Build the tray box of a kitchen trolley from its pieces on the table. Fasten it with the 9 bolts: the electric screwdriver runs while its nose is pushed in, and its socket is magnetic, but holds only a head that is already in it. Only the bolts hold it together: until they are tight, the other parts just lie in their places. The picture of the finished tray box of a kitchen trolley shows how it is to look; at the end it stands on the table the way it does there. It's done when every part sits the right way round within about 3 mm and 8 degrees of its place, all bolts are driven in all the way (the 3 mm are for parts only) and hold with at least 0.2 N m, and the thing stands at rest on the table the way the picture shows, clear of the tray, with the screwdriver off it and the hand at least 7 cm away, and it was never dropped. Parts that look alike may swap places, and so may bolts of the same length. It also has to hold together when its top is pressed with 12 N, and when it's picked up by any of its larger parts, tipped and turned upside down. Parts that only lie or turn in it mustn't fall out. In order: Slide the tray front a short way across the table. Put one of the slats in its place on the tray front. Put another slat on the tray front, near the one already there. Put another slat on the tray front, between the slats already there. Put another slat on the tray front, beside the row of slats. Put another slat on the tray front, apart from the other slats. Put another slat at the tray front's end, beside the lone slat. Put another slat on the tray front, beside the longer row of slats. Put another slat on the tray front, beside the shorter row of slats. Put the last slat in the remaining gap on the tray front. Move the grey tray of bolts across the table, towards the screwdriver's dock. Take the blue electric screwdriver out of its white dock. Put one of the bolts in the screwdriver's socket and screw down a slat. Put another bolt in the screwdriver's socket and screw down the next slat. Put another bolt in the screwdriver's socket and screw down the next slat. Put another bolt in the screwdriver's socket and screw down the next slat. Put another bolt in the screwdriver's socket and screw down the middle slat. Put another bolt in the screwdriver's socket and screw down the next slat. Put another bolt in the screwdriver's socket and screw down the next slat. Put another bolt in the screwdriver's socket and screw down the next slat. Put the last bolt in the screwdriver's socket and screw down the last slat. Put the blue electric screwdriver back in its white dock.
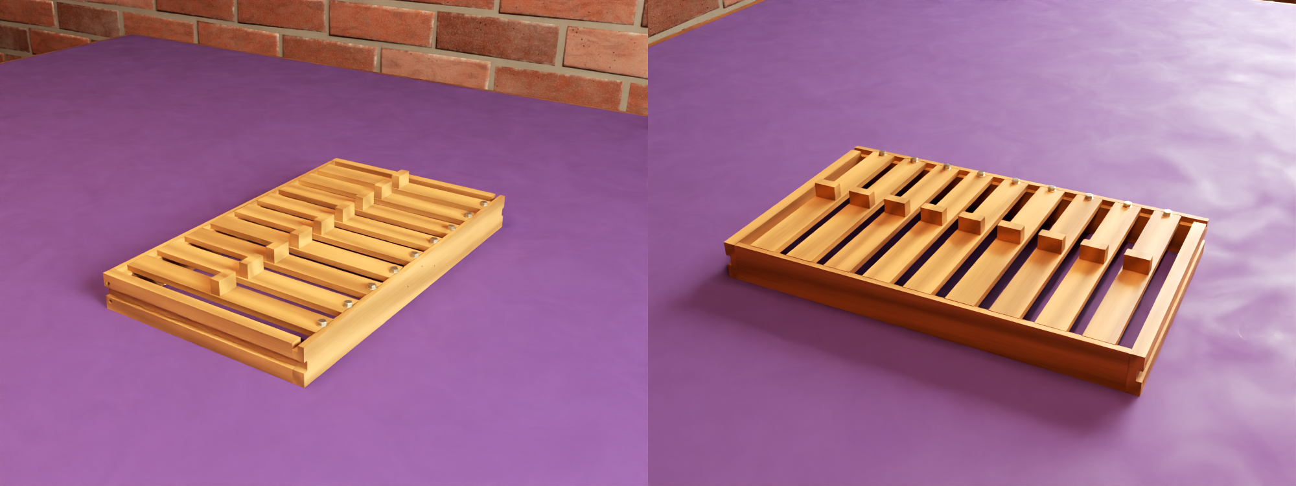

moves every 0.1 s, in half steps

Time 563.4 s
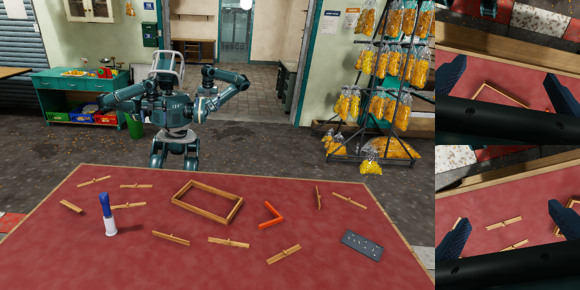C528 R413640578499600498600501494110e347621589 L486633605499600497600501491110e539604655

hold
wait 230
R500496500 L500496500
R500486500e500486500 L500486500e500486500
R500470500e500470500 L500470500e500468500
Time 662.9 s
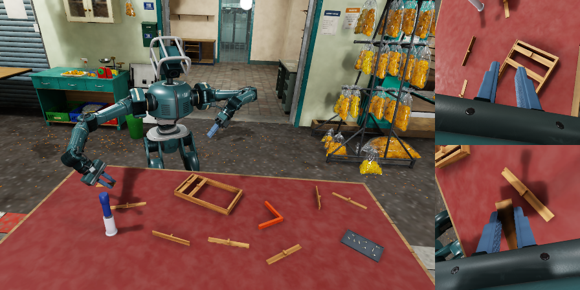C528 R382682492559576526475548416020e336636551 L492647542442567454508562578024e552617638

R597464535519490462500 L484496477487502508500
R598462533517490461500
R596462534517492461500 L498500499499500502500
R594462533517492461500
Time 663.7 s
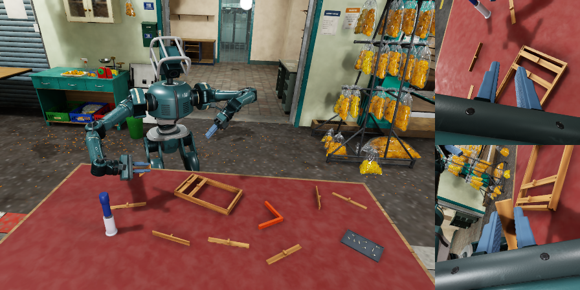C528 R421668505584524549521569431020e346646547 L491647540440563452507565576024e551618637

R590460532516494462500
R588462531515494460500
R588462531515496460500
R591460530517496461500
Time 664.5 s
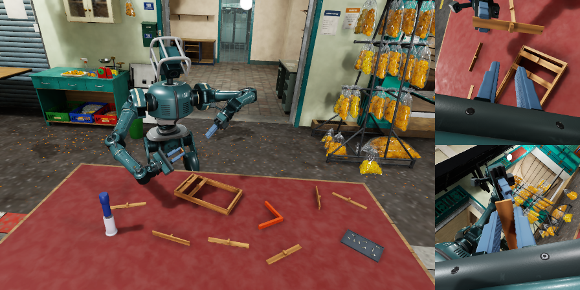C528 R459654517576463553564558450020e370661545 L491647540440563452507565576024e551619637

R579466527516498462500
R572468522515498467500e585520514
R556472517512500472500
R538480511508500481500
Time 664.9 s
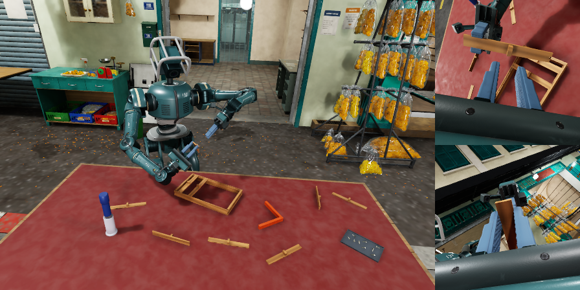C528 R473649522564441549577546455020e387667548 L491647540440563452507565576024e551618637

R523490506504500491500
R509496504502500497500
hold
L500500500
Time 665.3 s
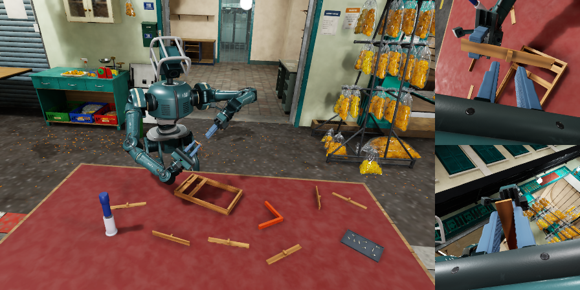C528 R475648523562439548578545456020e391667549 L491647540440563452507565576024e551618637

hold
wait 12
L495506497
L490512493
L482520488
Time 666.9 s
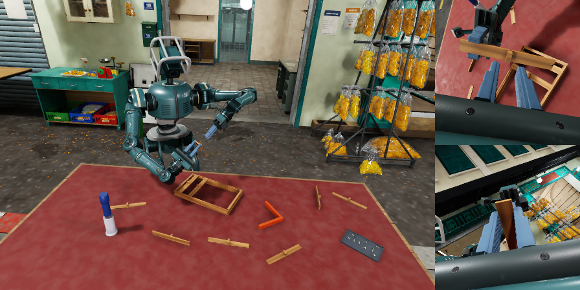C528 R475648523563439548578545456020e391667549 L490648539440563452507565576024e551619636

L475524483
L472528481499500502500
L474526482
L480522486
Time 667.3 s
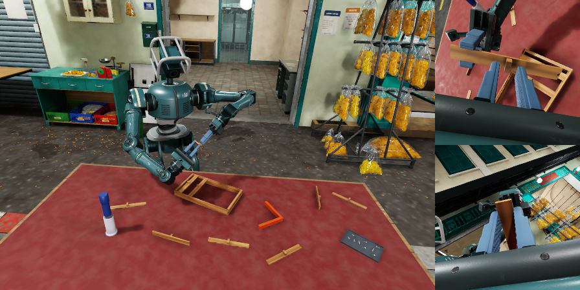C528 R475648523563439548578545456020e391667549 L484654535439563452507565576024e549621631

L485514490
L492510494
L495504497
hold
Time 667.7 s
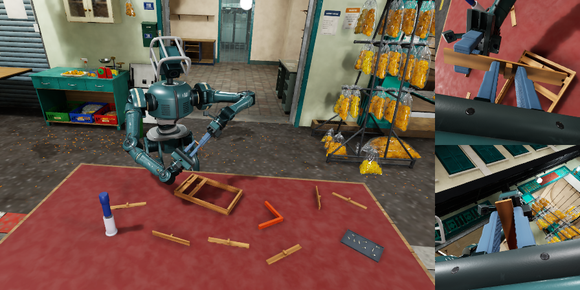C528 R475648523563439548578545456020e391667549 L482656534439563451507565576024e548622629

hold
L500500500498500499476
hold
L500500500500500500500
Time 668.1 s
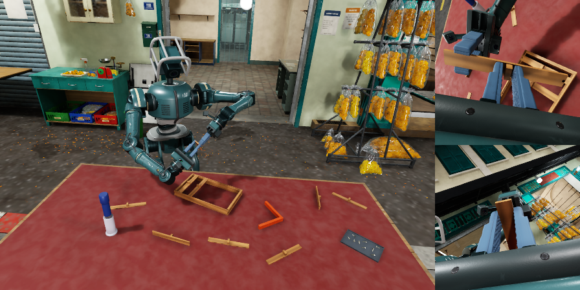C528 R475648523563439548578545456020e391667549 L482656534439563451507566575010e548622629

hold
R500500500
L500500500
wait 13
R500500500500500500520
hold
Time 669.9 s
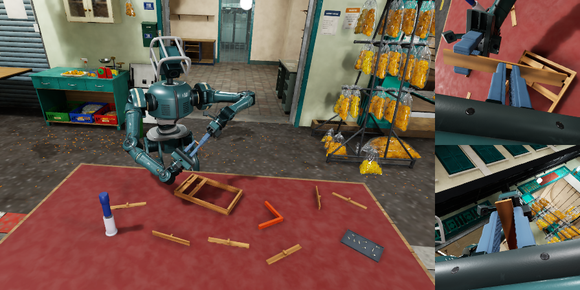C528 R475648522563439548578545456023e391667549 L482656534439563451507565575007e548622629

hold
hold
R498500499
R495504497
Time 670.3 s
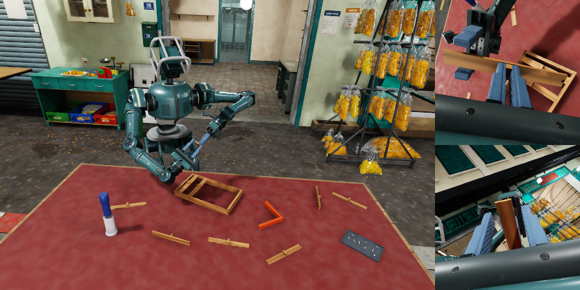C528 R475648522563439548578545456040e391667549 L482656534439563451507566575007e548622629

R490508493
R483516489
R479522485
R476526481
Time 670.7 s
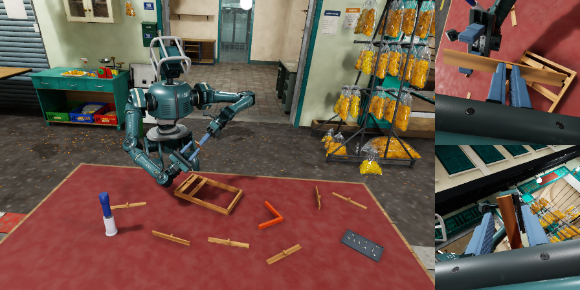C528 R472651520563439548578545456040e391668549 L482656534439563451507566575007e548622629

R478522483
R482514490497500501500
R485508497492502504500 L500500500502500501500
R479508503482504512500 L498504499506494502500
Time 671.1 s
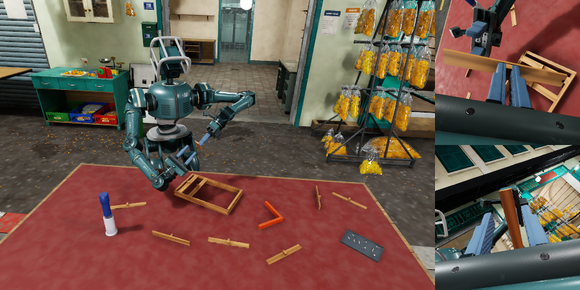C528 R468655518564441549577545455040e390668549 L482656534439563451507565576007e548622629

R470508509470508519500 L496510499515488503500
R459506513457510524500 L494520498527478506500
R453506519448510530500 L495528497535470509500e485472483
R450504519441508533500 L496532495542462509500
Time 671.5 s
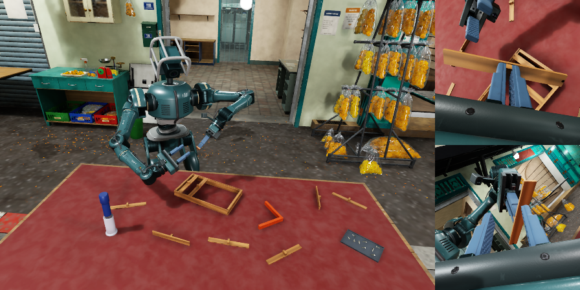C528 R460655520575469558566541437040e372662545 L481660534443568454492551586007e546618626

R449504521439506533500 L495534497547456510500
R448506520439502533500 L495536494548452511500
R445506521441498533500e428430499 L495534494547452510500
R443504519441494533500 L495534494545450509500
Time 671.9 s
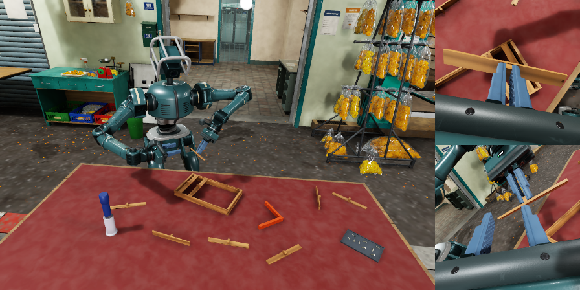C528 R448654525579515560556523421040e354648544 L480668534452579462459517589007e540612620

R442502518441492533500 L495534497543448508500e464468471
R443502517440488534500 L495534497540446505500
R441504516442486535500 L495534494538446504500
R439502514445482535500 L495536494538444504500
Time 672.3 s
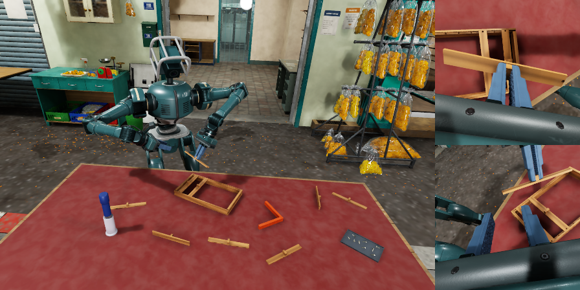C528 R436653528565558549559502419040e344635547 L479676534461587471427490567007e532606614

R437502515448480537500 L496534495537442503500
R435500514449478540500 L495532497535442502500
R436498512450476541500 L495532494533442498500
R434496511452474542500 L495534494531440497500
